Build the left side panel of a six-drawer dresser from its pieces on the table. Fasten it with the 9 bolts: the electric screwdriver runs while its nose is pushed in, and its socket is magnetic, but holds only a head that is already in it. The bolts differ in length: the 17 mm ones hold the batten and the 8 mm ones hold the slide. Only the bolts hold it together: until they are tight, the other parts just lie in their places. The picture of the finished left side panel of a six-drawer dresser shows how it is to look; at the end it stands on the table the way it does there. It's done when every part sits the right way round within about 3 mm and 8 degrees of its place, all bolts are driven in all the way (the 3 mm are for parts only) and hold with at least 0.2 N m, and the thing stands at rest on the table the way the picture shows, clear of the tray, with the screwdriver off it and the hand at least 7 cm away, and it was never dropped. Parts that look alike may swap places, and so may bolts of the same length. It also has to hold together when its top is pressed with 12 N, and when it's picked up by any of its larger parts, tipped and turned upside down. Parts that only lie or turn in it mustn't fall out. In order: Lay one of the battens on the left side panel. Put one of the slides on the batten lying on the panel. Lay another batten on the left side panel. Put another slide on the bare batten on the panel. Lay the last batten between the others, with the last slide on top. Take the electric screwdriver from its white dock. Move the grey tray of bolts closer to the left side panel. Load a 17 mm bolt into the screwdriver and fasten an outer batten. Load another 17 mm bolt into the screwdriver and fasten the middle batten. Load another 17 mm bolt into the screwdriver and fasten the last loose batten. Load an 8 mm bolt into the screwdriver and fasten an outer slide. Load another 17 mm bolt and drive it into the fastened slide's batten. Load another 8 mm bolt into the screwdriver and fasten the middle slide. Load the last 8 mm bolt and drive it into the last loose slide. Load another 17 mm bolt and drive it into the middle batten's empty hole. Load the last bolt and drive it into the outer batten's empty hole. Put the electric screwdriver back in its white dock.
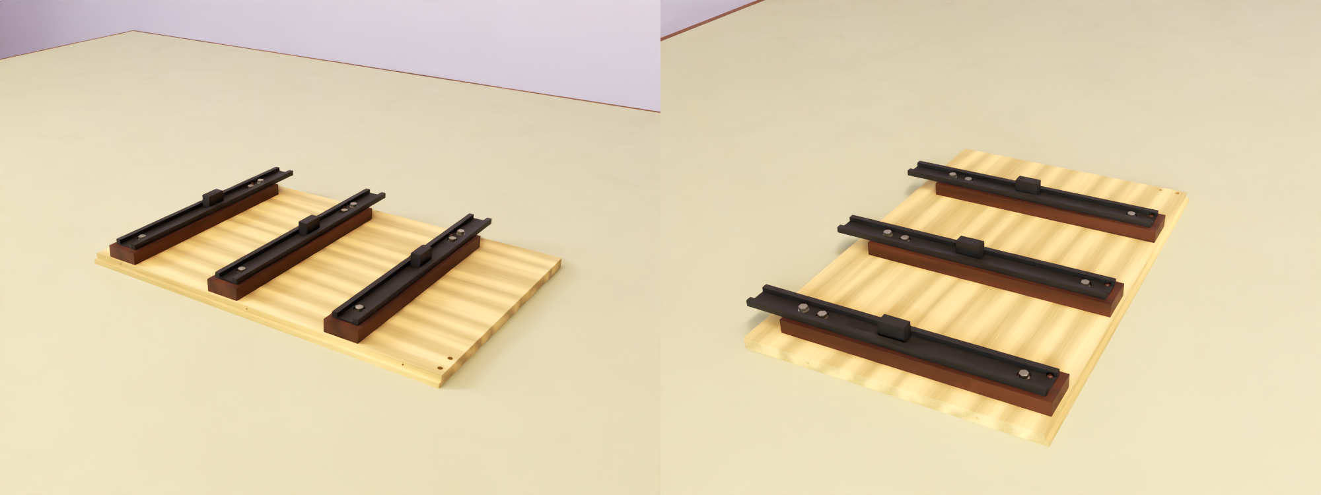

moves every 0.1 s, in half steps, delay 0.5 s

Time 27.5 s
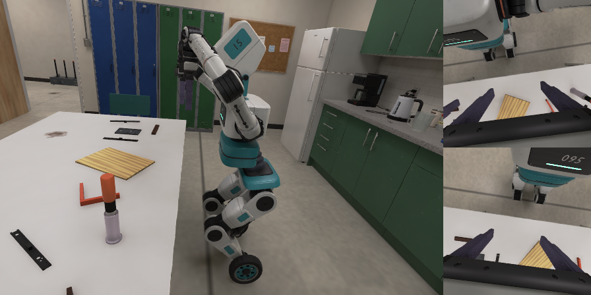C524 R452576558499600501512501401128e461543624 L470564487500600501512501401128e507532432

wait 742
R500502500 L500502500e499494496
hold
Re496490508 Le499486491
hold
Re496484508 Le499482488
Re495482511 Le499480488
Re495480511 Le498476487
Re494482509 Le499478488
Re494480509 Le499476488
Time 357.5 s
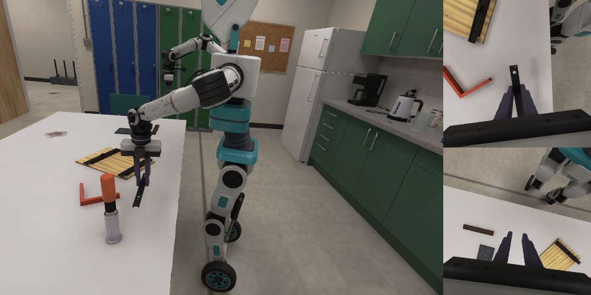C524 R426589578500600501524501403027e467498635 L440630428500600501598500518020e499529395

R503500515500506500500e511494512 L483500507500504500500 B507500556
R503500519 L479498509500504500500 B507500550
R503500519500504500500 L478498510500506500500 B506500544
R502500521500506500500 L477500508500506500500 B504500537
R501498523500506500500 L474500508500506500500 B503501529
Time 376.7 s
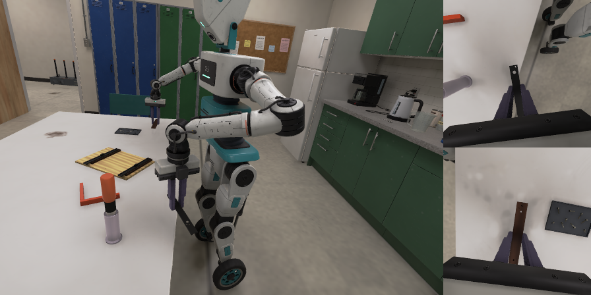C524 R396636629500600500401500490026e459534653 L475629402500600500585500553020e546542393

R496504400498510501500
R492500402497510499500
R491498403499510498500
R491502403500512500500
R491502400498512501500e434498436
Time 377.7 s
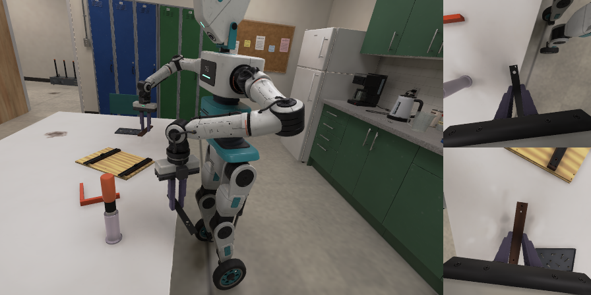C524 R394634579501600500400501509026e430534636 L475630402500600500585500553020e546542393

R491498400498512501500e464502416
R491500400498512501500
R493500399498510501500
R493500399498510501500
R495502402500510500500
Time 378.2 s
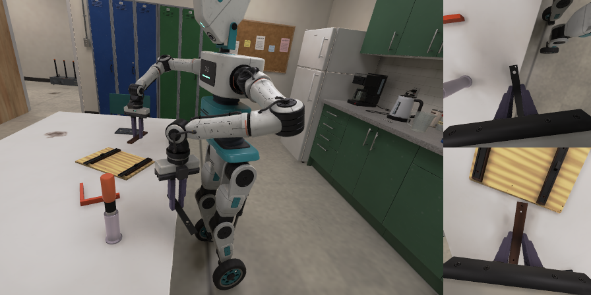C524 R391634551501600500402501518026e414535615 L475630402500600500585500553020e546542393

R494502403500510500500
R492506412498510501500
R494514430498508501500
R495524453
R498536475498502501500
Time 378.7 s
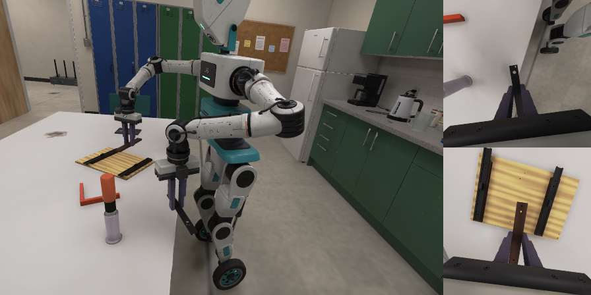C524 R389634521501600500405501530026e406538585 L475629402500600500585500553020e546543393

R499538491
R499528498
R500516500
hold
hold
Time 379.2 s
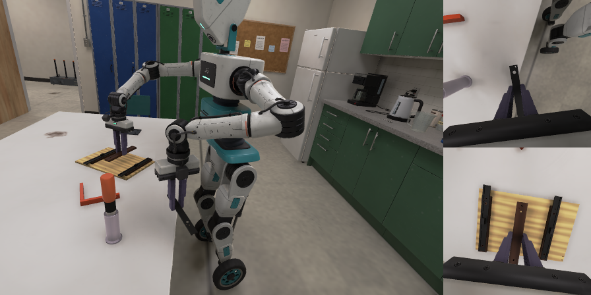C524 R388638502501600500407501536026e407542570 L475630402500600500585500553020e546543393

hold
hold
hold
hold
hold
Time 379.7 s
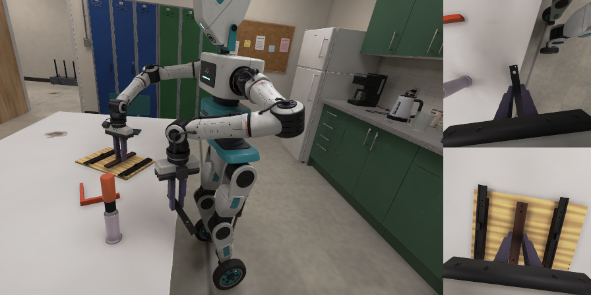C524 R388644501501600499407501537026e408546568 L475630402500600500585500553020e546543393

hold
hold
hold
hold
hold
hold
hold
hold
hold
hold
hold
hold
hold
hold
hold
hold
hold
hold
hold
hold
R500502500 L500502500
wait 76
R498502501
R498506501
R501506502
R501504502
R501504502
R500504500
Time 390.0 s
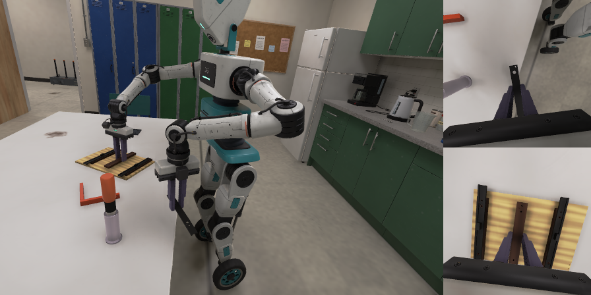C524 R388644501501600499407501537026e408546568 L475630402500600500585500553020e546543393

R500504500
hold
hold
hold
hold
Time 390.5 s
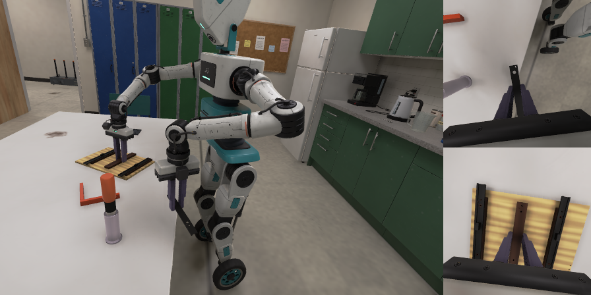C524 R388646502501600499407501537026e408547568 L475630402500600500585500553020e546543393

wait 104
R500502500501500502515
hold
hold
hold
hold
R501494502 L496498505501502502500
